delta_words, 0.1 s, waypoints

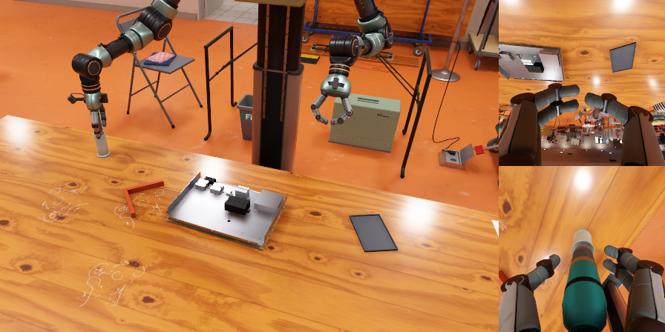R -527 715 1258, -2 100 0, -19 0 98, 65, tips 0 -41 145, 12 41 146, -12 40 146. L 246 576 1055, -18 82 -54, 95 -1 -32, 7, tips 0 12 129, 12 -11 131, -12 -11 131. Base. Camera 827, 1 57 82, 100 -2 0

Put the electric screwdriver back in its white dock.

R right 1 up 34 tipaway 0 open 1t500499500i500501500m500500500 L right 0 tipaway 0 close 1t500500500i500500500m500500500 B500500500
